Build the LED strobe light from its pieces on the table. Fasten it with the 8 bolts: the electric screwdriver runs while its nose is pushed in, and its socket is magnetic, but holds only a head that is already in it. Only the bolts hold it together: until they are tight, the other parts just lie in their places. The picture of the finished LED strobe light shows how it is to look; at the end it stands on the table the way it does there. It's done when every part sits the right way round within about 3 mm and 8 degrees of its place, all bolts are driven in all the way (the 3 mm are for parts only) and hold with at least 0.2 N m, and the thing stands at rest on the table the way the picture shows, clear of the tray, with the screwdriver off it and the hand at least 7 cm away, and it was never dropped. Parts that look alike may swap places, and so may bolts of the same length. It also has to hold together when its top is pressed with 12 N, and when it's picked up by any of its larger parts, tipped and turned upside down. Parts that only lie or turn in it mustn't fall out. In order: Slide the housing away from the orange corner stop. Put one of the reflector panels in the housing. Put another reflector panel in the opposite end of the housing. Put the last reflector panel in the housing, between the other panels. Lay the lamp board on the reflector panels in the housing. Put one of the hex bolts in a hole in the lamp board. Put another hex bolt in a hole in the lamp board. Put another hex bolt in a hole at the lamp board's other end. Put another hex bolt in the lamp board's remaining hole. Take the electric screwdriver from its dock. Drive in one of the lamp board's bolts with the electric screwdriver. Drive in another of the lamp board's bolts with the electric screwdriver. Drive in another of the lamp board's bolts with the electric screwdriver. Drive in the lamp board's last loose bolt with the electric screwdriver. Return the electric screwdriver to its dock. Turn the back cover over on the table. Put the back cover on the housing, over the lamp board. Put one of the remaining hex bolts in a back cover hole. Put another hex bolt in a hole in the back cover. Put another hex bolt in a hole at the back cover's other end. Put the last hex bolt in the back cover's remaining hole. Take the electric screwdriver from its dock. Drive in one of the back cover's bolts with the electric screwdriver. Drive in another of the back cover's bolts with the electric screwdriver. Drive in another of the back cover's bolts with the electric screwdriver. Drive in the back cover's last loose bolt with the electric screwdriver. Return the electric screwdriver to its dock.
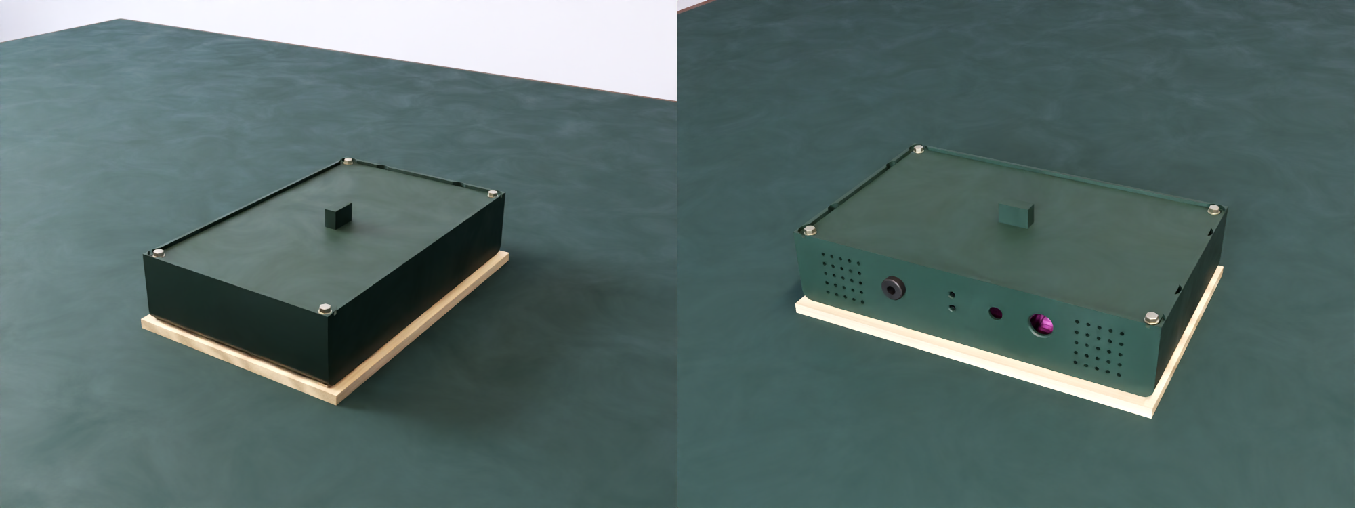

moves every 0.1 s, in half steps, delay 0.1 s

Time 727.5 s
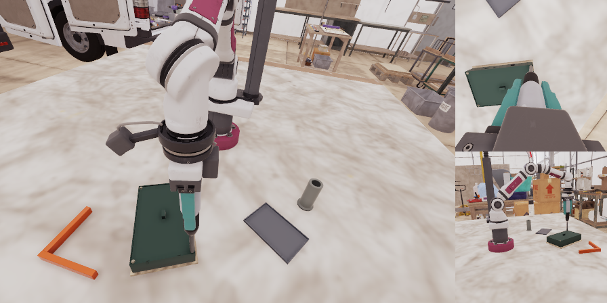C539 R491582305502600500504500400034

hold
R500510502
hold
hold
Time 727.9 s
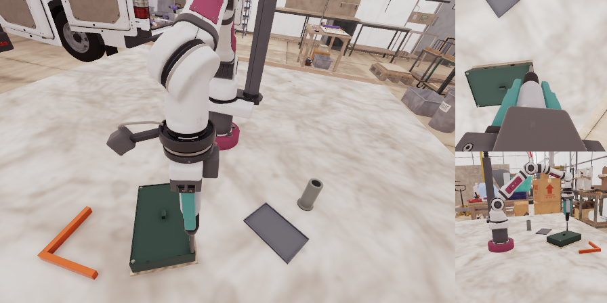C539 R491582305502600500504500400034

hold
hold
hold
hold
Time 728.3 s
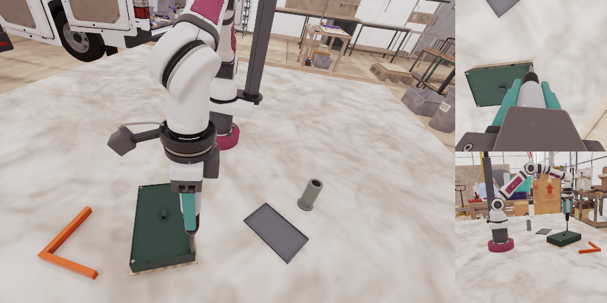C539 R491582305502600500504500400034

hold
hold
hold
hold
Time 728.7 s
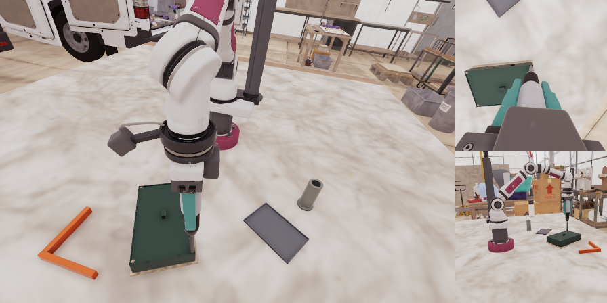C539 R491582305502600500504500400034

hold
hold
hold
hold
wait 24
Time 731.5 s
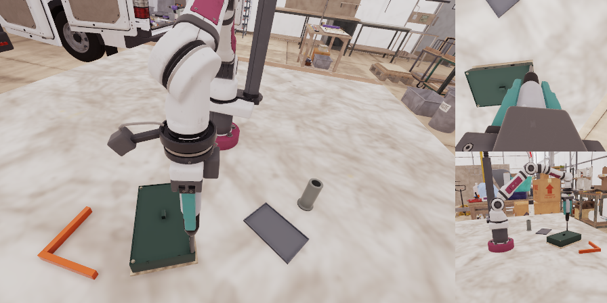C539 R491582305502600500504500400034

hold
hold
hold
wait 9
R500502500
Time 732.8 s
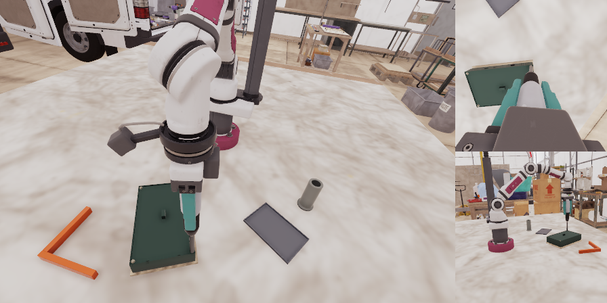C539 R491582305502600500504500400034

R500494498
R500494498
R502498500
R506498499499500504500
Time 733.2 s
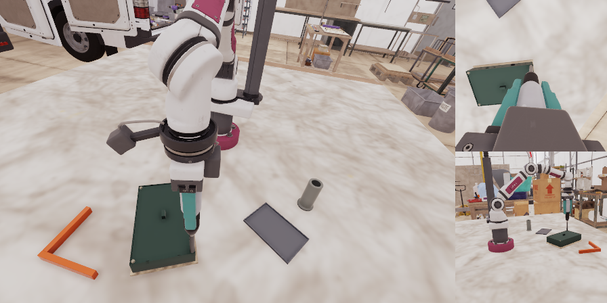C539 R491581305502600501504501400034

R512498501499500506500
R518498502500500510500
R522498503499500512500
R528498502500500516500
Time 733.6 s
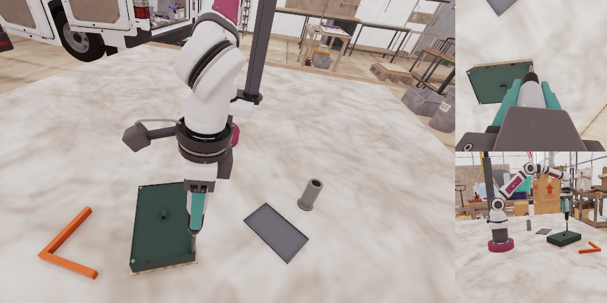C539 R495581305493600500504501400033

R528500502500500518500
R529502500498500520500
R529504500497498522500
R529506500497498524500
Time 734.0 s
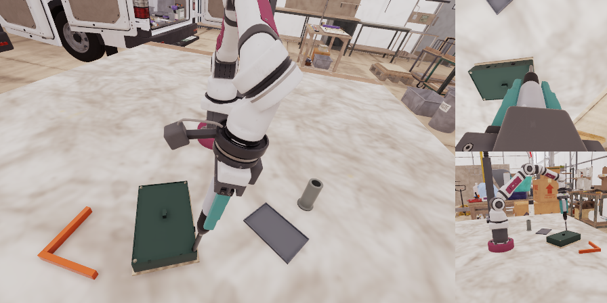C539 R500582306479598501504501400034

R525506499497500522500
R521506498498500518500
R517506498498500516500
R511502496499500514500
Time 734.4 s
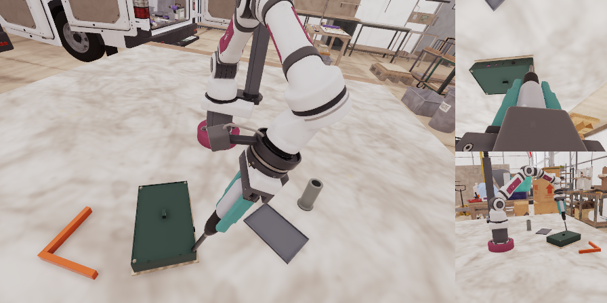C539 R505584306462592500504501400034

R507498497498500508500
R504492499497500503500
R504486499
R504478499
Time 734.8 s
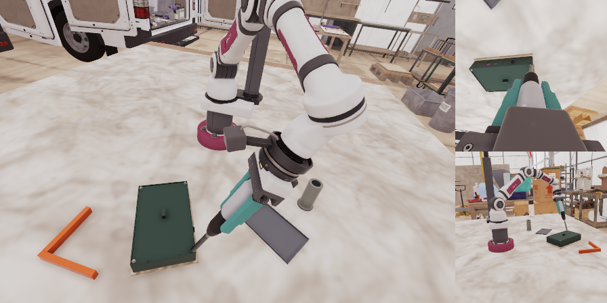C539 R506583306458591499503500400034

R502472498500500498500
R502466500501500496500
R501464504501500494500
R500474502
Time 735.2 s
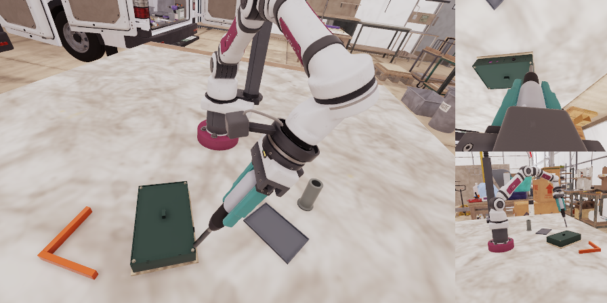C539 R507577306460592499504501400034

R500488500
hold
hold
hold
hold
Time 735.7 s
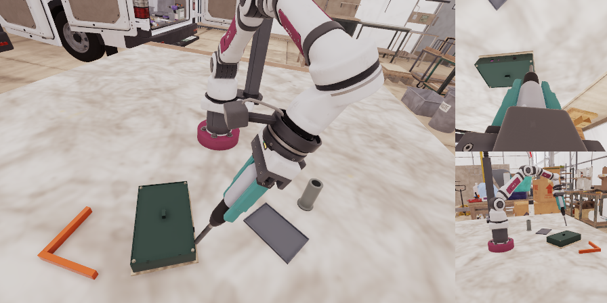C539 R507575306461592499504501400034

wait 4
R503496503500502500500
R511490505500506500500
R526482510499510496500
R547474519498518491500
R566466533499528487500
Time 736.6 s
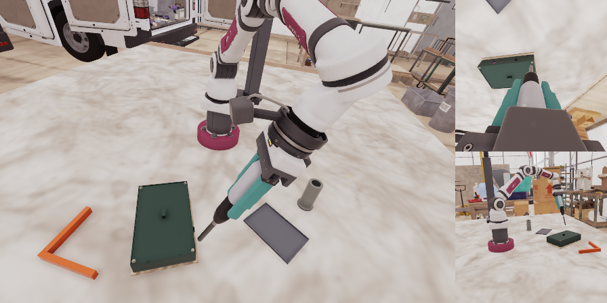C539 R509573307462593501500500400034

R581462549499536485500
R589462561498540483500
R590468567498540483500
R590476567496542483500
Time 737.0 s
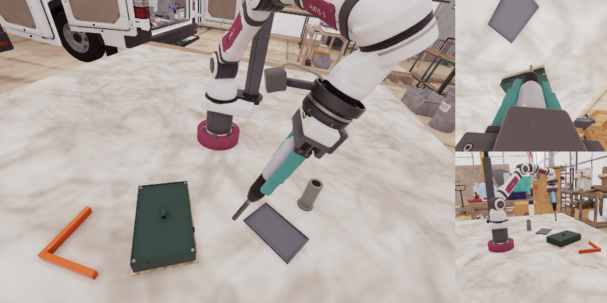C539 R527565317474596506473499404034

R592482567496542483500
R591486569496540483500
R589488571493540484500
R584494572491540486500
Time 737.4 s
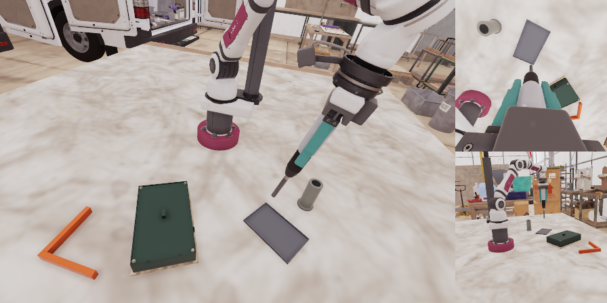C539 R543562329485599508450500413034

R584502572490538488500
R583510570492536488500
R575516560494534489500
R561524548494528490500
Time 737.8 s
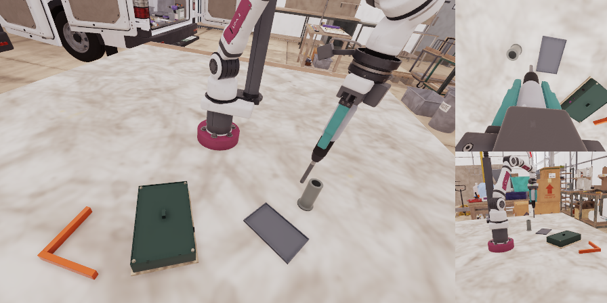C539 R563563345496600502426499432034

R542534534497520493500
R524544520499512496500
R511554506
R504562499
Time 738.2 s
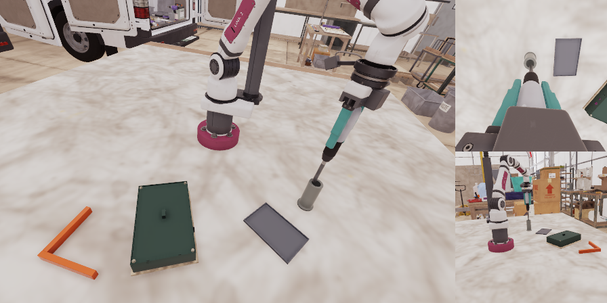C539 R570570351500600500419500442034

R503568497
R502568498
R500558498498500500500
R498544498
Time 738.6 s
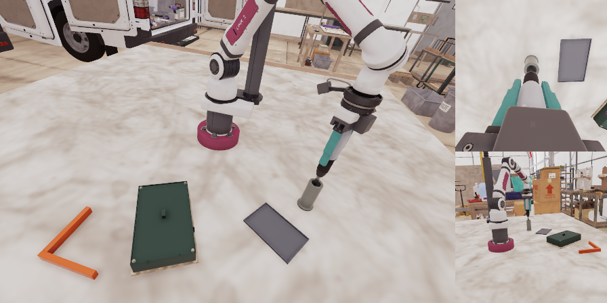C539 R571584351500600500418500442034

R498530500
R500518500
R500508500
R498504500500500500500
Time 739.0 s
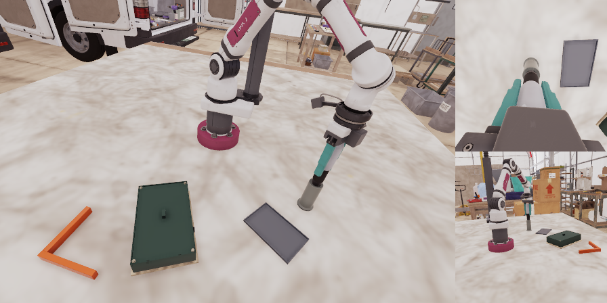C539 R571591351501600499418500442034

hold
hold
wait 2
R500498502502500500514
R500500502
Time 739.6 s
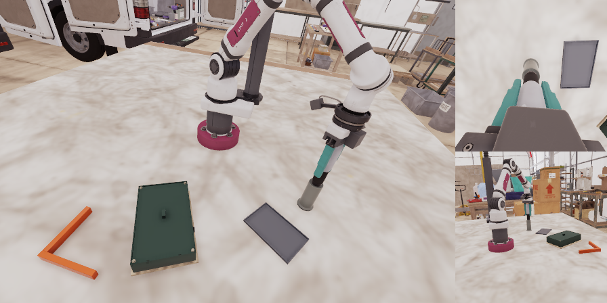C539 R571592350501600499418500442034

hold
hold
hold
R500494500
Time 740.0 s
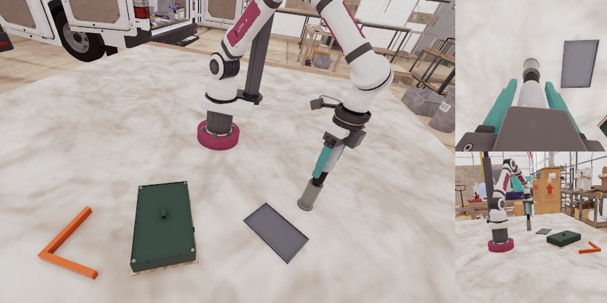C539 R571592351501600499418501442048

R500484500
R502466498498500500500
R503450495
R503434495
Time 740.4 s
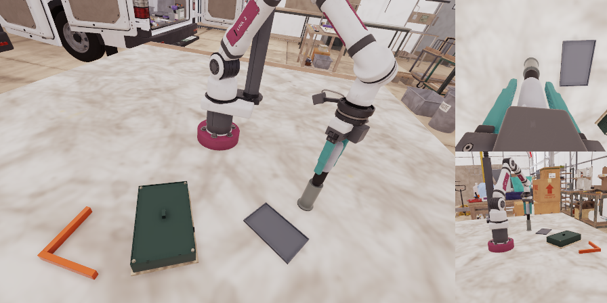C539 R571585350502600498418500442048

R503422497
R502420500
R499430504
R497450505
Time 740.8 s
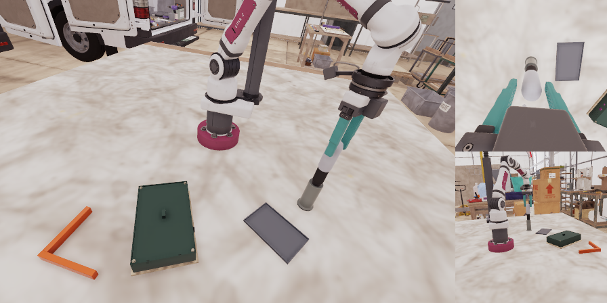C539 R572571350502600498418500442048

R497468503
R498484502502500502500
hold
hold
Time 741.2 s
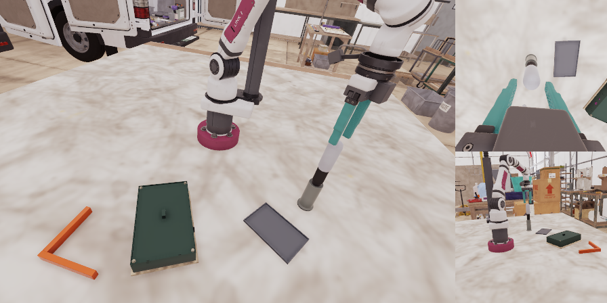C539 R571565351501600499418500442048

hold
hold
hold
hold
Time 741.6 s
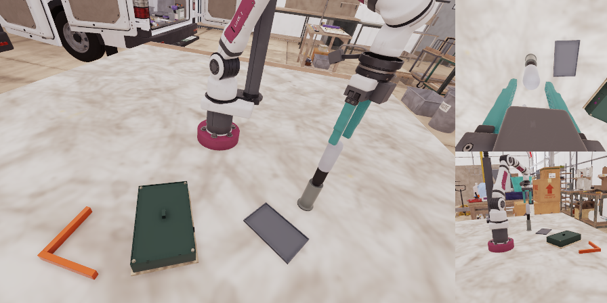C539 R571565351501600499418500442048

hold
hold
hold
hold
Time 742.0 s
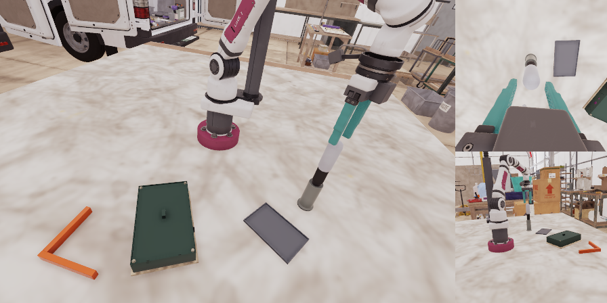C539 R571565351501600499418500442048

done
